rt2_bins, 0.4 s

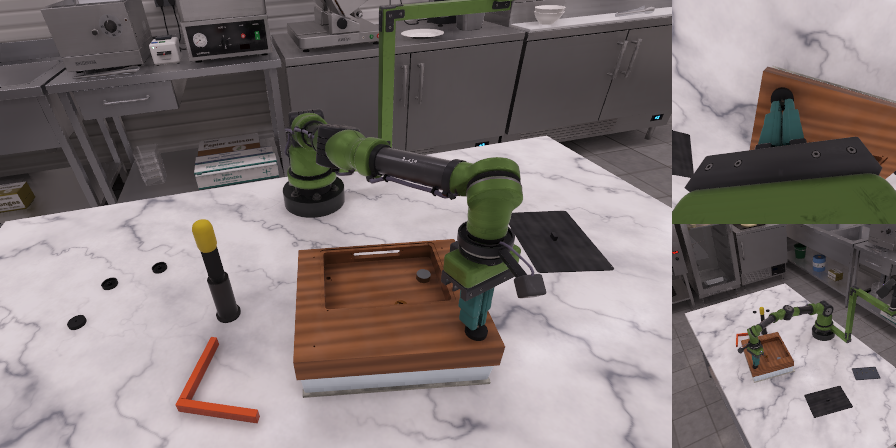R 591 141 124, 5 1 -100, 26 -96 0, 6. Camera 941 -127 592, -80 16 -58, 23 97 -5

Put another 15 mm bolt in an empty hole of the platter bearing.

0 118 124 143 128 128 114 245
